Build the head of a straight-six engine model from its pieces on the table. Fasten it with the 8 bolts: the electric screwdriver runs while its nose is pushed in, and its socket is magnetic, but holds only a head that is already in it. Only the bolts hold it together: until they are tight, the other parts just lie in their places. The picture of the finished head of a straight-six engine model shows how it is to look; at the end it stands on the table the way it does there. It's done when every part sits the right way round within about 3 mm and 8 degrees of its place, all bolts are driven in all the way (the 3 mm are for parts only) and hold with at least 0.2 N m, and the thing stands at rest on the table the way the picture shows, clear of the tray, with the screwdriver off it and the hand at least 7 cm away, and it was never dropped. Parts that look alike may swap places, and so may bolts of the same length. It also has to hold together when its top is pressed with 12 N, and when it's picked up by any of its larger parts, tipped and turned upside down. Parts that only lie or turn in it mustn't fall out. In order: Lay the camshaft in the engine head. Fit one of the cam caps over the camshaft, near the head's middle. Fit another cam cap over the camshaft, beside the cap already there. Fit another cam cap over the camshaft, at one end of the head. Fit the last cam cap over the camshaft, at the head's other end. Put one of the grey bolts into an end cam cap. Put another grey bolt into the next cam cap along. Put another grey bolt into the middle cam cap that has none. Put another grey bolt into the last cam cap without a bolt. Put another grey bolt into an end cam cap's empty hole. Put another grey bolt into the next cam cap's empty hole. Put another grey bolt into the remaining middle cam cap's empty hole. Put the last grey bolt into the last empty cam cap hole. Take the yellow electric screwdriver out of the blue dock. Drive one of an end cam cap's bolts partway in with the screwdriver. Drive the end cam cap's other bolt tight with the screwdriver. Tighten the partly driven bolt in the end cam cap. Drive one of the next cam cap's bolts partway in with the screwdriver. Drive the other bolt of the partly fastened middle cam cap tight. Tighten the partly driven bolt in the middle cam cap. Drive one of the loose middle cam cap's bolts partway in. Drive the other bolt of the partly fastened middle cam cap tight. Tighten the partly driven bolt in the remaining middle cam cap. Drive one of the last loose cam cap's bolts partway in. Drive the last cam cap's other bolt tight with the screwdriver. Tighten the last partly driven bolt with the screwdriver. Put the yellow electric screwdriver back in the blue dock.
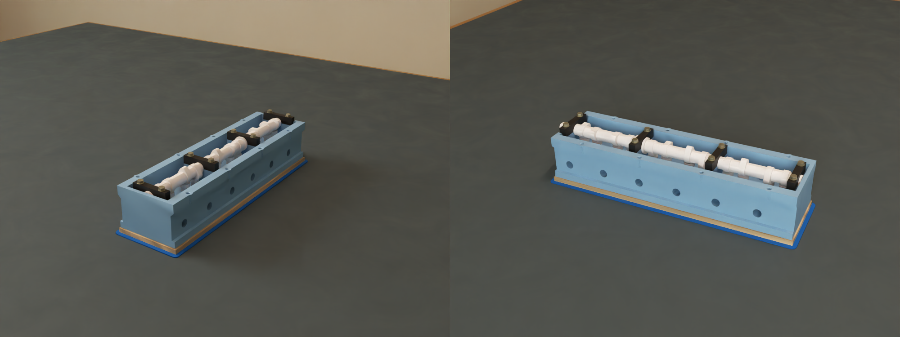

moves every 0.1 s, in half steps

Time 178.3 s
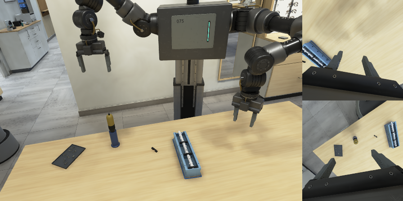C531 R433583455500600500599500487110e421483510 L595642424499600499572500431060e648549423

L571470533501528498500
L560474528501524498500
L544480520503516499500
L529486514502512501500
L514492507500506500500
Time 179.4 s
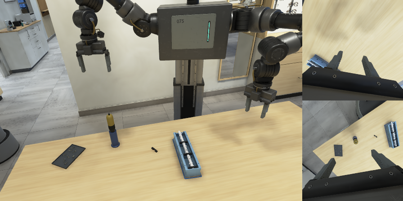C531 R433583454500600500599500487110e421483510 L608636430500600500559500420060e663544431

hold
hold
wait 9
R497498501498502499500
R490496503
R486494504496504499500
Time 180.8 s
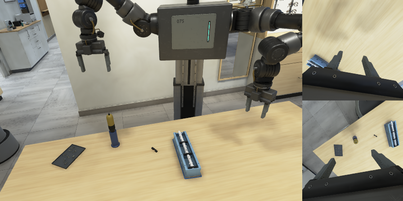C531 R432583455500600499599500486110e420483511 L608636430500600500559500420060e663544431

R483492505494506498500
R478492507493506495500
R476492508491506495500e484508539
R473492510491508495500
R471492511489510494500
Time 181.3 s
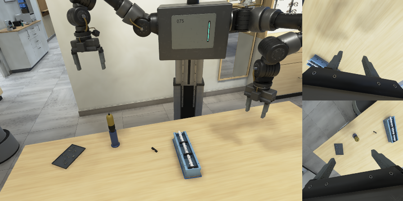C531 R426581456504600492598495481110e416485520 L608636430500600500559500420060e663544431

R470494513487510493500
R469496515488510492500
R470498513486510491500
R471502511485510488500
R473506510486510486500
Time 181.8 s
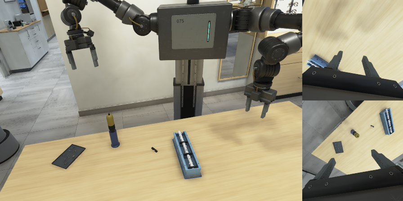C531 R419580459510598481595485474110e409494535 L608636430500600500559500420060e664544431

R478510509486508486500
R483516507486508486500
R487520502484506484500e474564544
R493522495484502484500e472572537
R501526490483500483500e471580528
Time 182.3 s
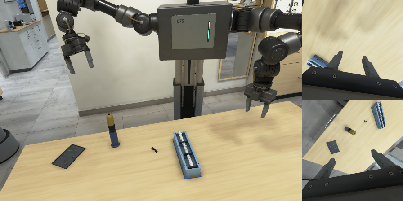C531 R414584461523591466590466472110e402510547 L608636430500600500559500420060e664544431

R509528482483498481500e472580518
R516528474485496482500e475582506
R525526466484492484500e477584494 L500502500
R534522459484490484500e476582483
R540520453484486486500e478576471
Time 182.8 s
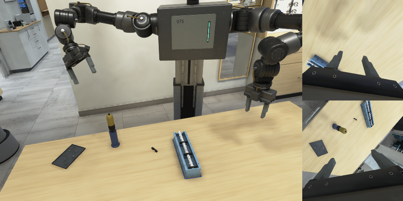C531 R419591453539580455584449482110e395532548 L608636430500600500559500420060e663544431

R546516446485484488500e483570458
R552512444486482491500
R557504440486480493500
R560496438485478495500
R564492440486476497500e494536426
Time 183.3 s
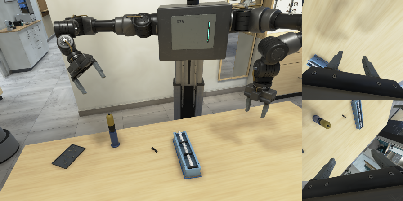C531 R433594438554570453581441504110e392547534 L608636430500600500559500420060e663544431

R564490444489476500500e498518423
R564490450492476504500e503502420
R561494458497476508500e506492422
R556500467502478511500e508482422
R550502477505478515500e512470424
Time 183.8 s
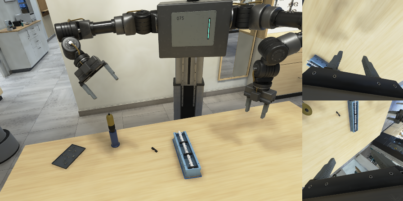C531 R449592426560570462580445524110e393548514 L608637430500600500559500420060e663544430

R541502487510480519500e516458429
R527510497514482520500e518452436
R512510502515486522500e521450446
R500504506516490527500e523442453
R490504511515492529500e525438458
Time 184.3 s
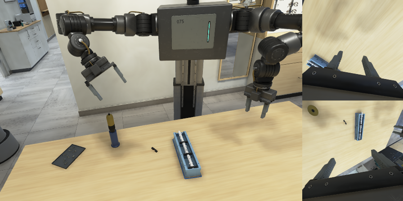C531 R455594425550584480585457531110e398535498 L608636430500600500559500420060e663544431

R478502514515494529500e525436464
R470496513516498527500e525434473
R463492515513500528500e526436480
R459486515512502527500e526440486
R458482517512504527500e527442490
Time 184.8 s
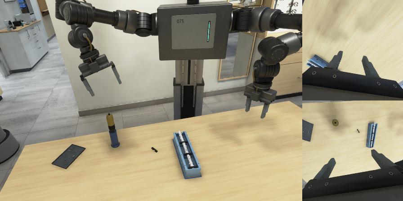C531 R447593428527596492593476528110e404519491 L608637430500600500559500420060e663544431

R458478517510506525500e525446494
R458478517509506522500e524450498
R459476515508506520500
R461478514506506519500e518460502
R466480513505506517500
